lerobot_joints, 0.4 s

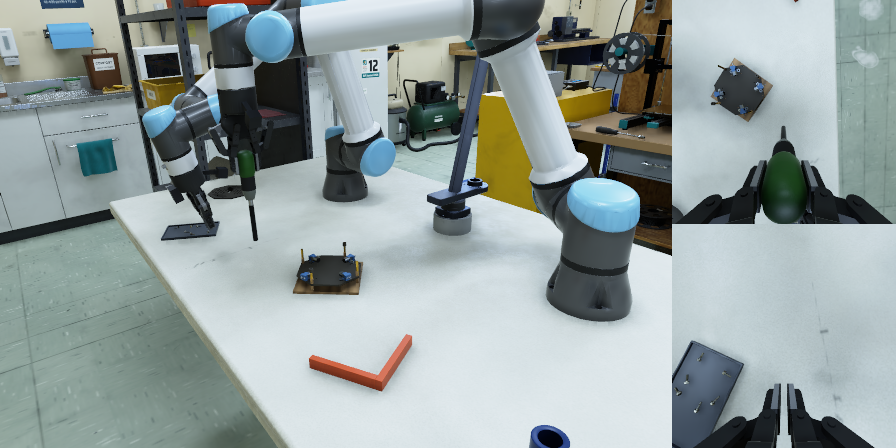R joints -2 20 104 109 91 3, 562 -307 839, -27 -2 -96, 7 100 -4, 6. L joints 35 26 69 95 90 120, 534 -80 1033, 0 0 -100, 100 -9 0, 36. Camera 917 860 1295, -50 -78 -38, -83 55 -5
{"right_j1.pos": -1.7, "right_j2.pos": 20.3, "right_j3.pos": 104.5, "right_j4.pos": 108.7, "right_j5.pos": 91.1, "right_j6.pos": 2.9, "right_grip.pos": 8, "left_j1.pos": 35.4, "left_j2.pos": 25.8, "left_j3.pos": 69.0, "left_j4.pos": 94.7, "left_j5.pos": 90.1, "left_j6.pos": 120.4, "left_grip.pos": 42}

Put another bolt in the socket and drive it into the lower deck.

{"right_j1.pos": -11.8, "right_j2.pos": 15.0, "right_j3.pos": 115.7, "right_j4.pos": 131.1, "right_j5.pos": 91.2, "right_j6.pos": -14.2, "right_grip.pos": 10, "left_j1.pos": 35.4, "left_j2.pos": 25.7, "left_j3.pos": 69.0, "left_j4.pos": 94.9, "left_j5.pos": 90.1, "left_j6.pos": 120.2, "left_grip.pos": 31}
